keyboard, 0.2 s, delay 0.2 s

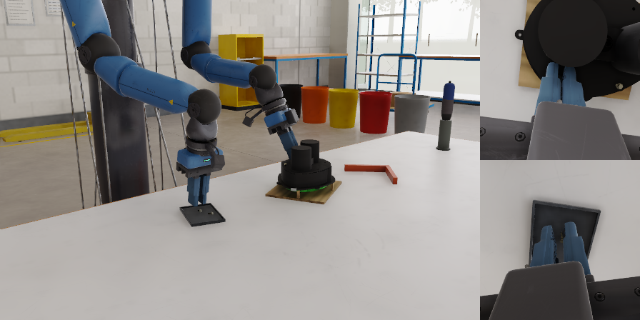R -104 355 1009, -11 98 15, 78 0 63, 13. L 145 303 1220, 38 91 -20, -44 -1 -90, 6. Base. Camera 389, 0 25 97, 100 1 0

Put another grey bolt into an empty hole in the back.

R> a1 f5 L> x6
